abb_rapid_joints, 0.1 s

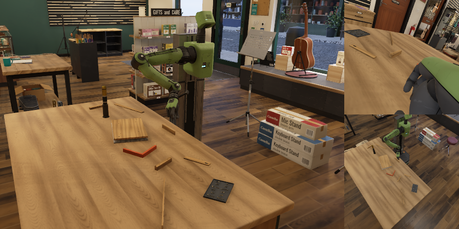R joints -45 93 134 -72 137, 395 -407 93, 35 -1 -94, 60 -77 23, 22, tips 16 21 106, 17 71 107, 6 44 73, -10 40 64. Torso joints 641. Base. Camera 1857 -1284 750, -81 47 -34, 50 87 1
MoveAbsJ [-45.4,92.8,133.7,-71.6,137.0], vmax, fine, tool0;
g_MoveTo 21.6;
Set_thumb [16.2,20.7,106.2];
Set_index [16.9,71.1,106.9];
Set_middle [6.1,43.5,72.8];
Set_ring [-10.1,40.3,64.4];
Set_torso [641.3];
Set_base [0.0,0.0,0.0];

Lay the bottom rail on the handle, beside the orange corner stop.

MoveAbsJ [-46.1,90.9,135.1,-77.1,143.3], vmax, fine, tool0;
g_MoveTo 24.5;
Set_thumb [16.3,19.6,106.7];
Set_index [16.4,75.0,107.3];
Set_middle [5.9,43.6,74.4];
Set_ring [-10.4,40.3,66.3];
Set_base [-0.1,0.0,0.0];
